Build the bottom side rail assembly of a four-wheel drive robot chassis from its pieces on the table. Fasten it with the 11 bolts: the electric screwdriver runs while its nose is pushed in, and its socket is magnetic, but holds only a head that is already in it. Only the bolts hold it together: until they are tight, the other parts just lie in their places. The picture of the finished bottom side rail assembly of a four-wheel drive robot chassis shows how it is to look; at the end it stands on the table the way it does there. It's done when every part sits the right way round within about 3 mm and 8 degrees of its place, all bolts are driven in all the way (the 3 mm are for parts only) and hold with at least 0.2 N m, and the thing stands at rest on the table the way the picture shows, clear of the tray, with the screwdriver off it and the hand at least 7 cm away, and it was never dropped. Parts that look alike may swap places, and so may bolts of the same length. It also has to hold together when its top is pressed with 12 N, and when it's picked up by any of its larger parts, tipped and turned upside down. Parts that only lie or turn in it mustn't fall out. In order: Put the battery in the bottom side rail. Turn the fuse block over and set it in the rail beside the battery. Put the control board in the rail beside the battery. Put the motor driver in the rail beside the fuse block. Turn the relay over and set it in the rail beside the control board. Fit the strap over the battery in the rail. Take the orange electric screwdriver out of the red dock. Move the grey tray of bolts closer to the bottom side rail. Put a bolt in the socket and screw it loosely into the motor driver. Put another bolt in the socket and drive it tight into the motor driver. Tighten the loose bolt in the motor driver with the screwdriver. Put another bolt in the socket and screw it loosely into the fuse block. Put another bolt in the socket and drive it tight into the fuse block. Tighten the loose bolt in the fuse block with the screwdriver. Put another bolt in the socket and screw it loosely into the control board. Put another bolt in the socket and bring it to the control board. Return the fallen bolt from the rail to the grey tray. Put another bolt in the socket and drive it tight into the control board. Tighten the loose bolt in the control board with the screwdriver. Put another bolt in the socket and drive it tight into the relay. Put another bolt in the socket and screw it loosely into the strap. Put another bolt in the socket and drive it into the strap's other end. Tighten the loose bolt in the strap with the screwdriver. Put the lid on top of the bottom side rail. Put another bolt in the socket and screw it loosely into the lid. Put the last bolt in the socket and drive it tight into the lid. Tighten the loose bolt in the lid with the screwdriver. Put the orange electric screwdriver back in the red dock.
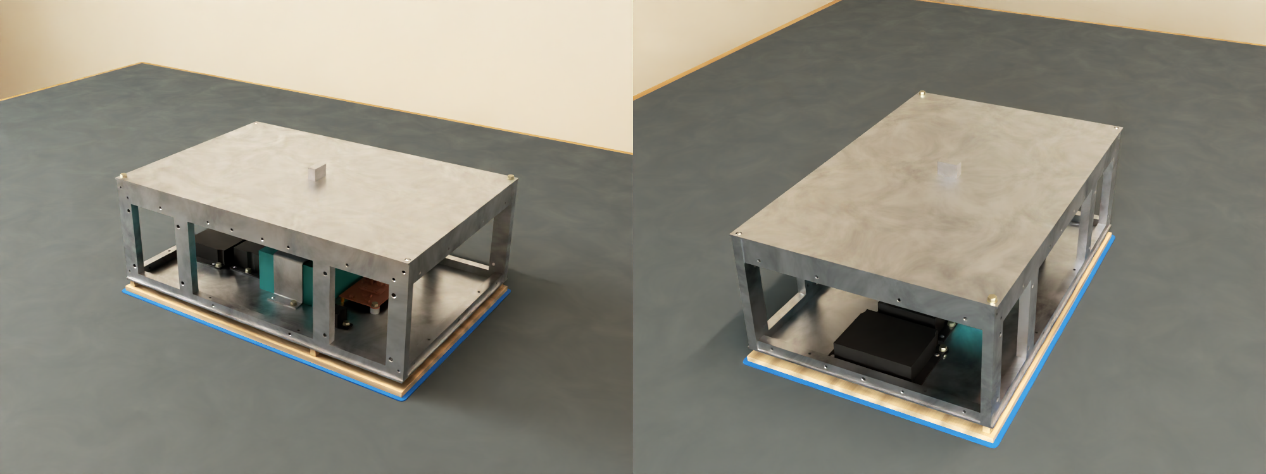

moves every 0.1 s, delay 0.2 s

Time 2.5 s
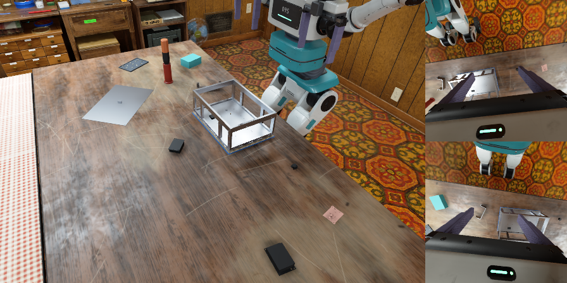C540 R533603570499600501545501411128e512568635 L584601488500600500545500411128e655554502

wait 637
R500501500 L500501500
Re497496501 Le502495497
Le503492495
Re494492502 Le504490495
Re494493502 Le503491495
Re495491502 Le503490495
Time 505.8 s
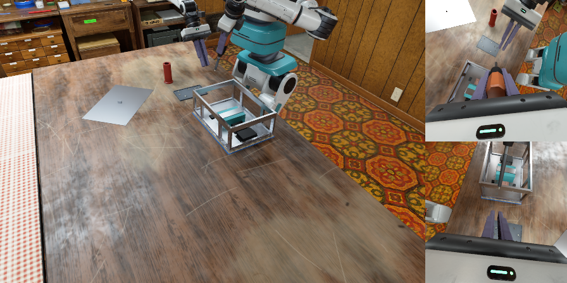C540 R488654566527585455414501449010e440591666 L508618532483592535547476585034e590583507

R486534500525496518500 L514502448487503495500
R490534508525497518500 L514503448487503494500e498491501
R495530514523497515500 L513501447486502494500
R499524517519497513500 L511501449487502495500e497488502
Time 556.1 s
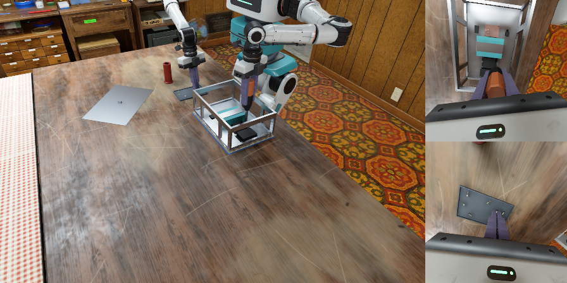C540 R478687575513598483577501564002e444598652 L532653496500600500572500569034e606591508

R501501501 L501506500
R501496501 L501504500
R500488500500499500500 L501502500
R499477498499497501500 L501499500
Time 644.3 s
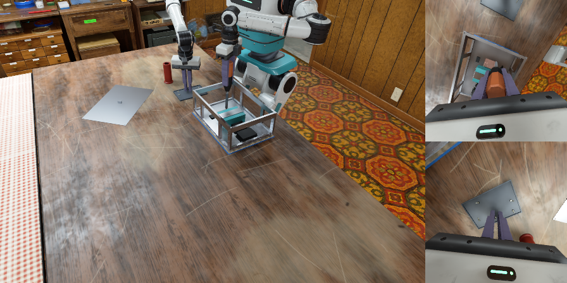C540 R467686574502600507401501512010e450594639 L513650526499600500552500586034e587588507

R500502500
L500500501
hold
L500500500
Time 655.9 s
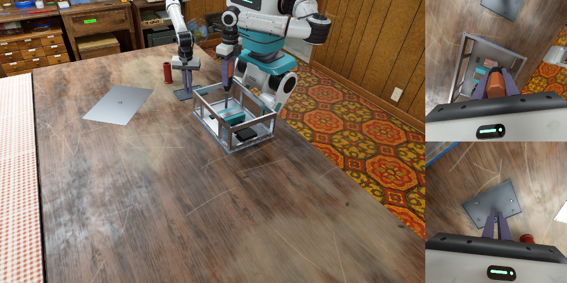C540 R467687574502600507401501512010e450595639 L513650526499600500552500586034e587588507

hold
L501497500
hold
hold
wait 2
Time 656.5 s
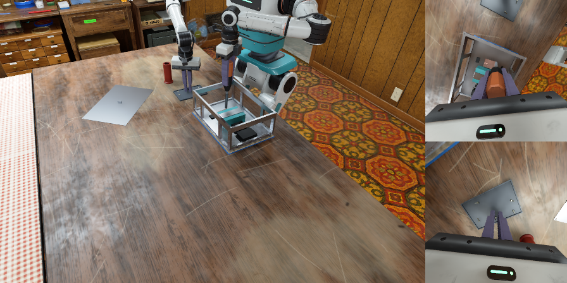C540 R467687574502600507401501512010e450595639 L513649526499600500552500586034e587588507

hold
hold
hold
hold
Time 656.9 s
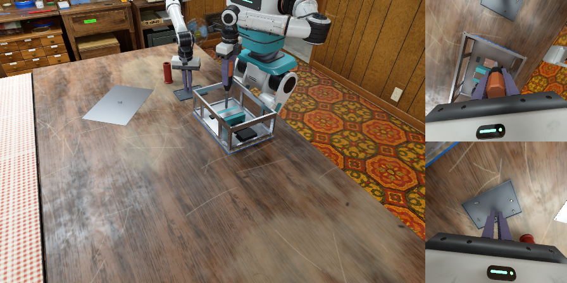C540 R467687574502600507401501512010e450595639 L513649526499600500552501586034e587588507

hold
hold
hold
hold
hold
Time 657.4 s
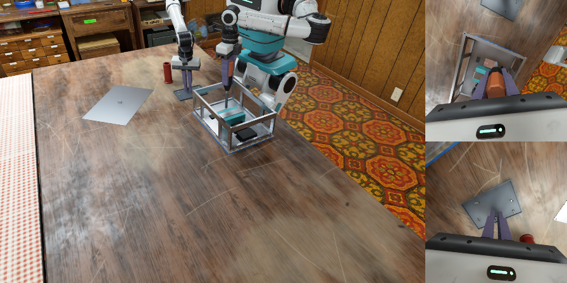C540 R467687574502600507401501512010e450595639 L513649526499600500552500586034e587588507

hold
hold
hold
hold
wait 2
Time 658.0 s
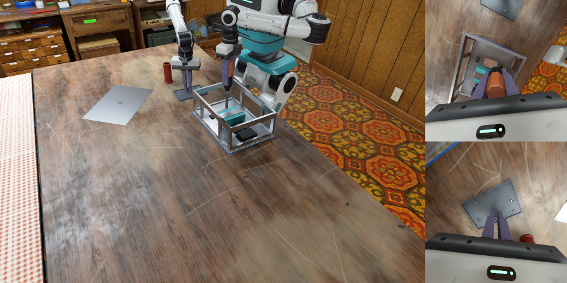C540 R467687574502600507401501512010e450595639 L513649526500600500552500586034e587588507

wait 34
L500496500
L501493501
L501491501
L501488501
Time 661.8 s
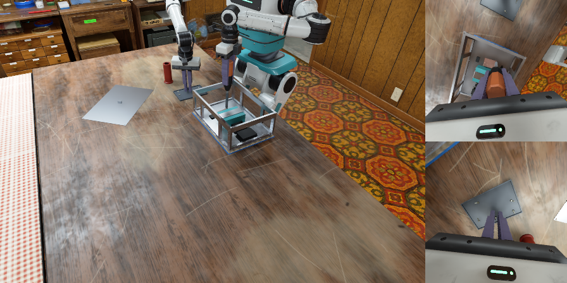C540 R467687574502600507401501512010e450595639 L513648526500600500552500586034e587588507

L500481500
L500477500
L500479501
L500485500
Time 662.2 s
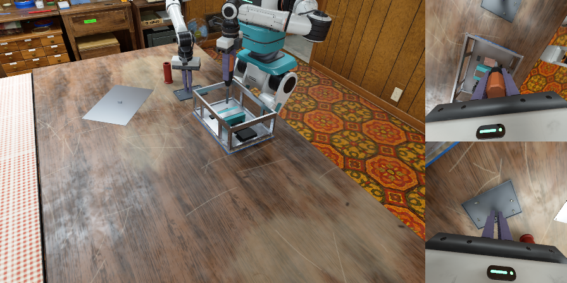C540 R467687574502600507401501512010e450595639 L514641526500600500552500586034e586585507

hold
hold
L500499501
hold
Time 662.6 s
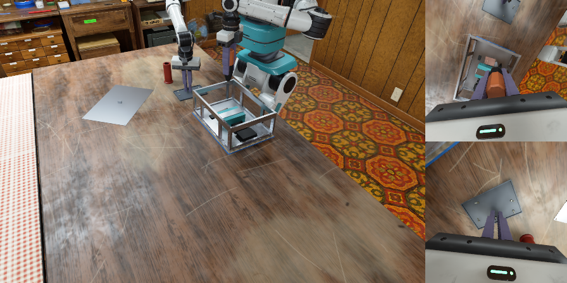C540 R467687574502600507401501512010e450595639 L514637526500600500552500586034e586583507

hold
hold
hold
hold
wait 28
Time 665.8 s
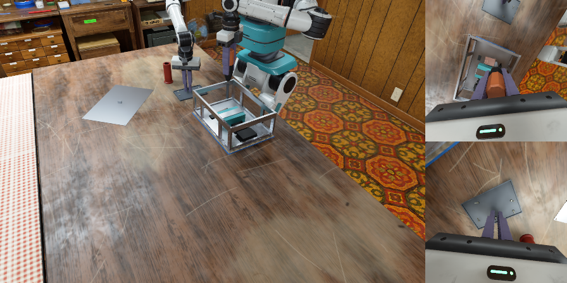C540 R467687574502600507401501512010e450595639 L514637527500600500552500586034e586583507

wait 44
L500498499
R500499501 L499494499
R500495501 L499488499
R500489500 L500478500
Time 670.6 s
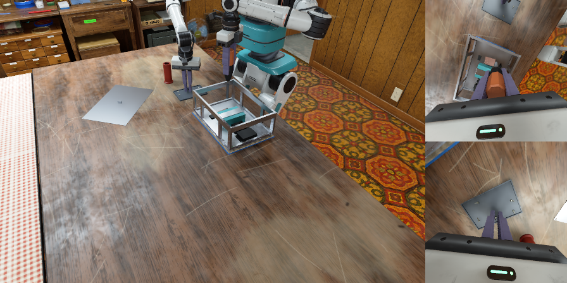C540 R467687574502600507401501512010e450595639 L514637526500600500552500586034e586583507

R500483500 L502469500
R499477500 L503463495499496502500
R499472500 L504462486498490504500e511478502
R500469500 L507472473495482507500e524481502
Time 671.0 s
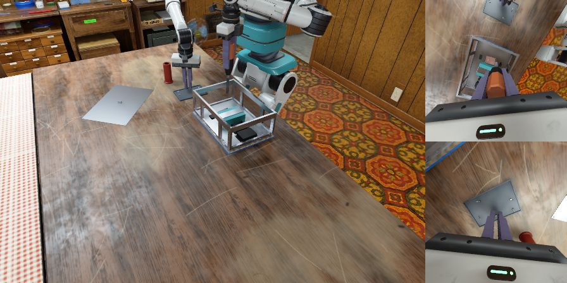C540 R467683575502600507401501512010e449592639 L514629526500600500552500586034e585580508

R500467500 L510485463494476510500
R500466500 L511494458495473512500
R500466499 L510495457495472513500
R500468500501500500500 L509496459496473514500
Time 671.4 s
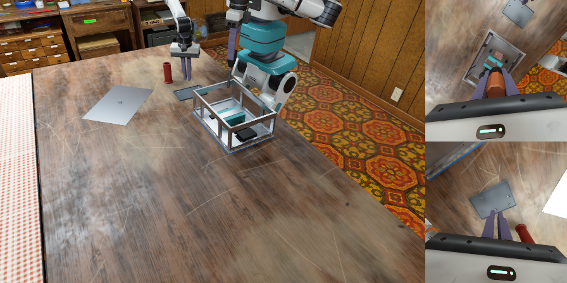C540 R467670575502600507401501512010e448585641 L516617516490599493529510595034e594574508

R500471500 L509496461497475514500
R500477500 L509497467498479512500
R500483500 L508498474499483510500
R500488500 L505499482499489507500
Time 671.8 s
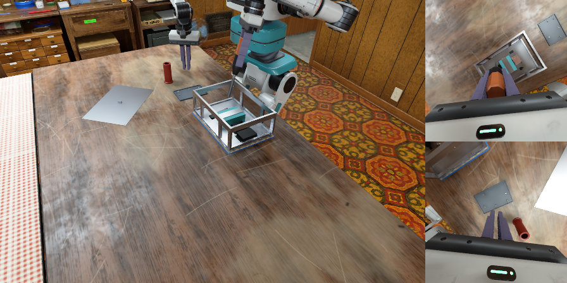C540 R467656574502600507401501512010e449578642 L521616497475595480486517598034e608578509

R500493500 L503499489500494504500
R500497500 L501499496500497502500
L500498499
hold
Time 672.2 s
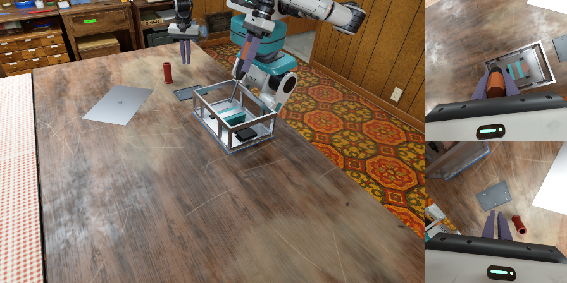C540 R467650574502600508401501512010e449576642 L523616488469592475466514593034e615581511

hold
L500499501
hold
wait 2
R499500501 L499499501 B500500496
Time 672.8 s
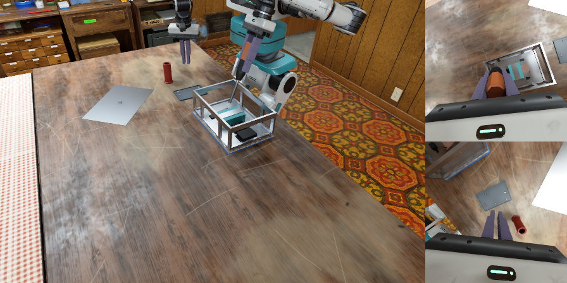C540 R467650574502600508401501512010e449576642 L523616488469591474466514593034e615581511

R498500504500501500500 L495499502500501500500 B500500490
R495500507500502500500 L490499503500502500500 B499500483
R494500509500503500500 L486498505500503500500 B498500476
R494500511500503500500 L484498506499503500500 B498500468
R494499512500503500500 L484498507499503500500 B498500461
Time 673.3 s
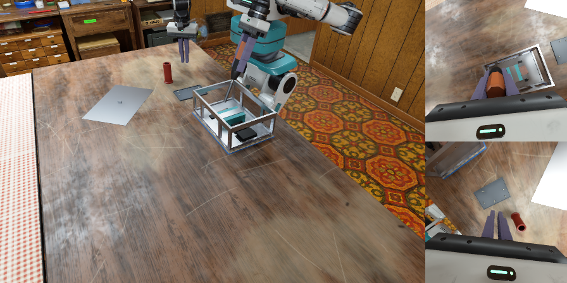C540 R464650578502600508401501516010e448576647 L517616490468592476470514594034e610580509

R494500512500503500500 L484499507500503500500 B497500456
R495500511500503500500 L486499507500503500500 B497500450
R496500511500503500500 L487498507500503501500 B497500444
R496500511500503500500 L487498508500503501500 B497500439
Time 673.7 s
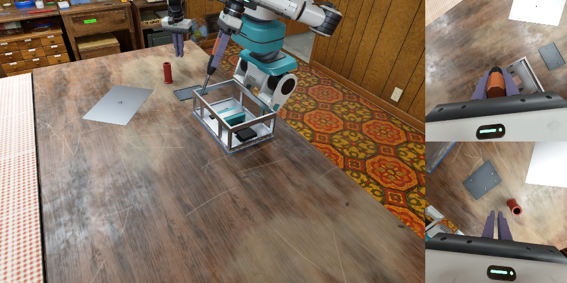C540 R457650596503600507405501531010e449575666 L495616500465592481485514598034e589580505

R497500510500502500500 L488498508500503500500 B496500434
R499499509500502500500 L490498508 B496501430
R499499509500502500500 L492498508499502501500 B495501426
R499500508500502500500 L493499507 B495500423
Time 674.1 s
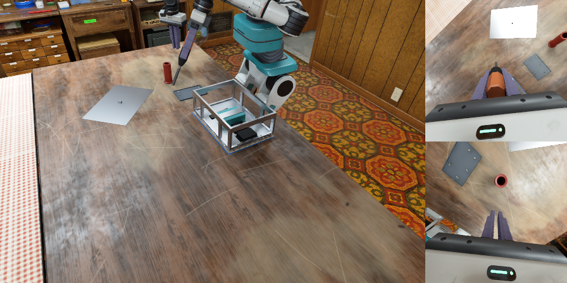C540 R451650621505600506414501552010e457575692 L466616520461592490508514599034e560579504

R500500507 L495499507500502501500 B495500420
R500500506500501500500e501496504 L496498507 B496500418
R501500504501501500500 L497498505500501500500 B495501417
R501500503 L498499503 B495501417
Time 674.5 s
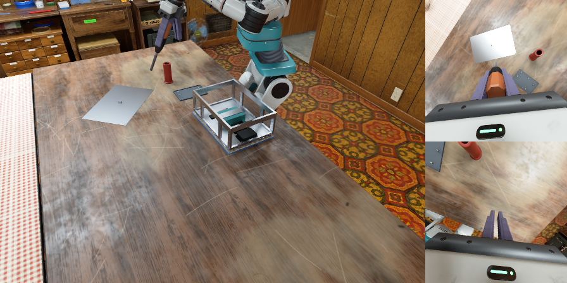C540 R452650653506600504431501572010e475575720 L440616550459591500533515593034e528579511

R502500502500501500500 L500499502 B495500416
R501499502 B496500416
R500500501 B495500418
R499500499 L501498498 B495501420
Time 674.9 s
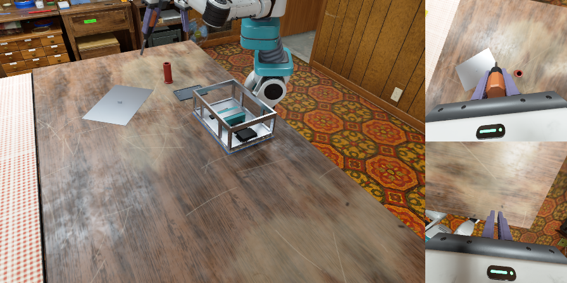C540 R463650686507600503455501589010e507574746 L422616592461591512559514580034e490578531

R499500497500499500500 L502498496 B495501422
R499500496 L501499495 B496500425
R498500496500499500500 L501499494500499500500 B496500429
R497500496500498500500 L501499492500498500500 B496500433
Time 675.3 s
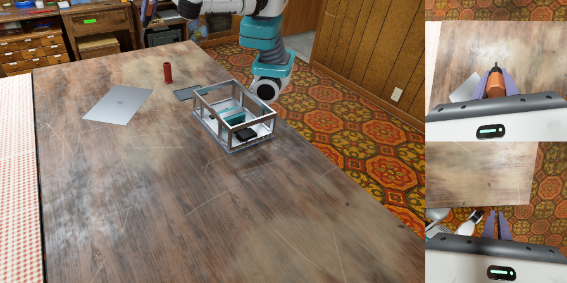C540 R476650707507600501475501597010e529574755 L417616624465591520574514566034e474578547

R496499494 L501498490 B496500437
R495499494501498500500 L500498489500498500500 B497500442
R494500494500498500500 L499499488500498500500 B497500448
R493500493500498500500 L499499487500498500500 B497500454
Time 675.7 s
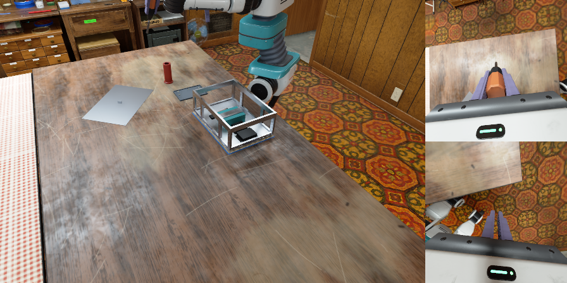C540 R494650724507600499495501600010e557574759 L418616655470591527586514549034e457579570

R492500492500497500500 L499499485500497500500 B498500460
R491500492500497500500 L498498484501497500500 B498501467
R491500493500497500500 L497499484501497500500 B498500474
R491499492500497500500 L497499483500497500500 B499500481
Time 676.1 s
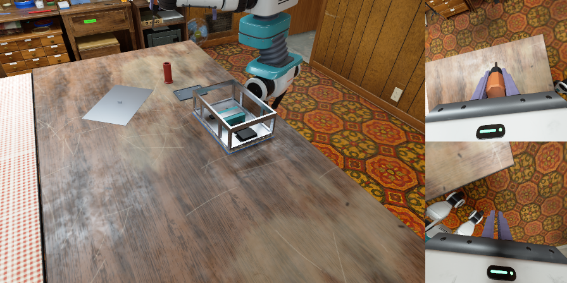C540 R503650731507600499505501600010e569575758 L421616669472591529590514540034e451579579

R491499492500497500500 L498499484500497500500 B500500487
R490500492500497500500 L497499484500497500500
R490500492500497500500 L497499483500497500500 B495500499
R492500493501497500500 L498498486500497500500 B485500501
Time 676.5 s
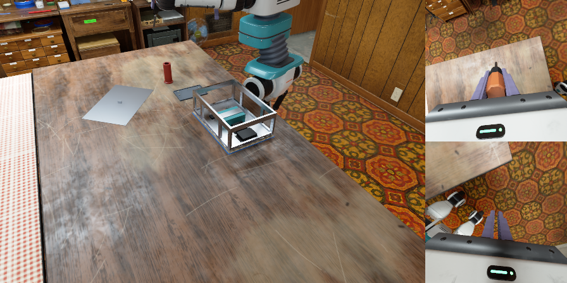C540 R505650731508600499506501600010e571575756 L422616671473591530591514540034e450580580

R496499496 L500497491 B474500500
L501497495 B464500500
R500499499 L501498498 B454500500
B446500500
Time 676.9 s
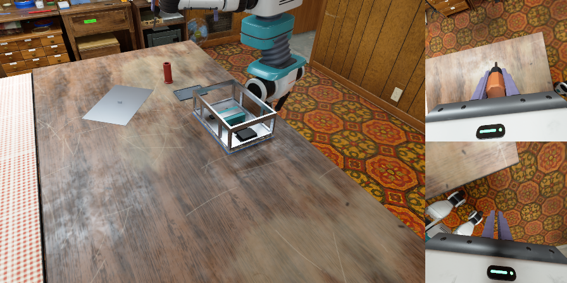C540 R505650725508600499502500600010e571575749 L424616661472592529589514543034e456581572

B441500500
B437500500
B434500500
B434500499
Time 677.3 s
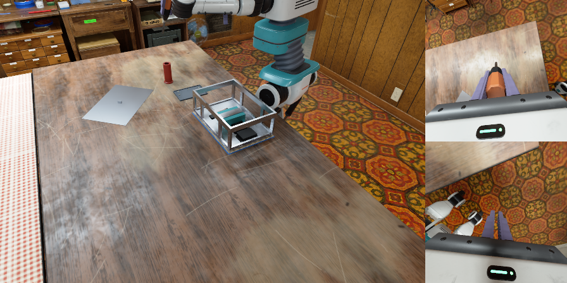C540 R523650706508600500502500600010e591575728 L443616642472591529589514543034e476581550

B435500500
B439500500
B444500500
L500499500 B451500500
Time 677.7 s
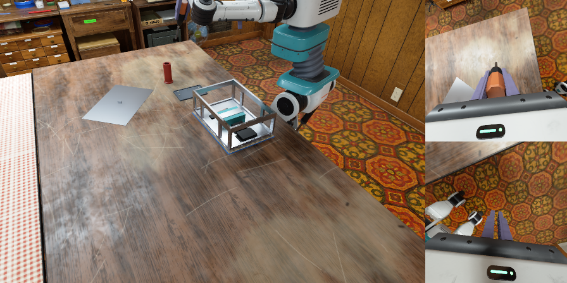C540 R541650688508600500502500600010e606575712 L460616624472591529589514543034e491581535

B459500500
B468500500
B479500500
B490500500
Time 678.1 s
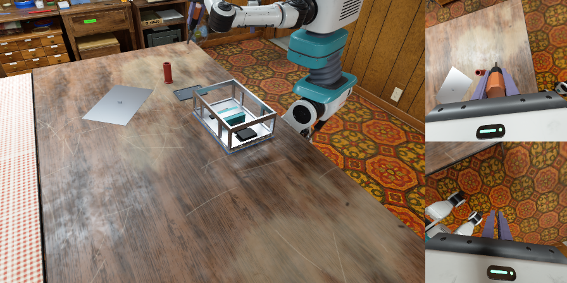C540 R556650672508600500502500600010e622575696 L476616608471591529589514543034e507581519

L499500500 B498500502
R497501499499499500500 L499500497499499500500 B501500509
R494500495499498500500 L499499490500498500500 B502500517
R491499491500497500500 L498498484501497500500 B502500525
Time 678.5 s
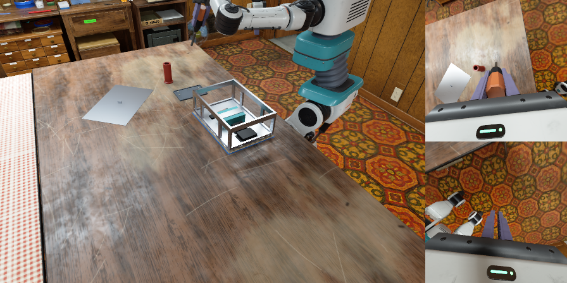C540 R560650668508600500502500600010e626575692 L480616603471591529589514543034e511581514

R490500490501497500500 L498499481501497500500 B502500533
R490500490500497500500 L499499481500497500500 B502500540
R491500490500496500500 L500499481499496500500 B502500547
R492500490500496500500 L501498481499496500500 B503500554
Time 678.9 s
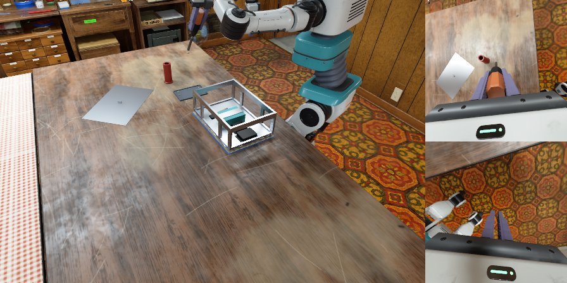C540 R548650658508600500489500599010e608576688 L477616584468591525583514554034e521582497

R493500489500497500500 L501499482500497500500 B504501560
R494500490500497500500 L502499484500498500500 B505501565
R495500491500497501500 L503499486500498500500 B505500570
R496500492500498501500 L504498489500497500500 B505500574
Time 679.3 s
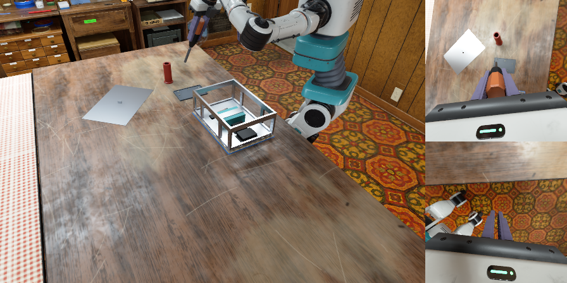C540 R531650638508600502468501595010e585576678 L478616550463591517569515571034e540583475

R497499493500498500500 L504498490 B505500577
R498500493500498500500 L503499491500498500500 B505501579
R498500494 L504499493 B505501581
R499499496500499501500 L504499495500499500500 B506500583
